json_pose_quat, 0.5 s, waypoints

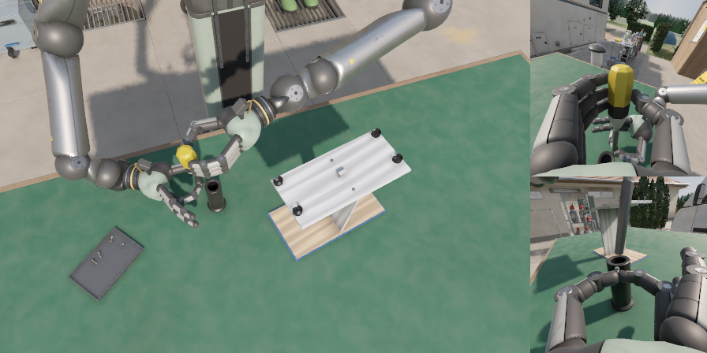R 430 -224 851, 46 89 2, 89 -46 -1, 0, tips 0 -9 128, 23 88 140, 0 5 131, -23 88 139. L 461 -228 1026, 29 -95 -13, -94 -31 14, 27, tips 0 24 144, 23 -21 146, 0 -20 146, -23 -20 147. Base. Camera 863 -233 1634, -46 18 -87, 33 94 2
{"right": {"position": [0.430, -0.224, 0.851], "rotation": [0.374, -0.601, -0.360, -0.608], "gripper": 0.000, "thumb": [0.000, -0.009, 0.128], "index": [0.023, 0.088, 0.140], "middle": [0.000, 0.005, 0.131], "ring": [-0.023, 0.088, 0.139]}, "left": {"position": [0.461, -0.228, 1.026], "rotation": [0.428, 0.634, -0.404, 0.502], "gripper": 0.027, "thumb": [0.000, 0.024, 0.144], "index": [0.023, -0.021, 0.146], "middle": [0.000, -0.020, 0.146], "ring": [-0.023, -0.020, 0.147]}, "base": [0.000, 0.000, 0.000]}

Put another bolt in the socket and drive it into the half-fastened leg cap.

{"right": {"position": [0.434, -0.217, 0.853], "thumb": [0.000, -0.004, 0.125], "index": [0.023, 0.089, 0.140], "middle": [0.000, 0.002, 0.130]}, "left": {"position": [0.461, -0.228, 1.027], "gripper": 0.012, "thumb": [0.000, 0.000, 0.135], "index": [0.023, -0.007, 0.142], "middle": [0.000, -0.008, 0.142], "ring": [-0.023, -0.005, 0.142]}}
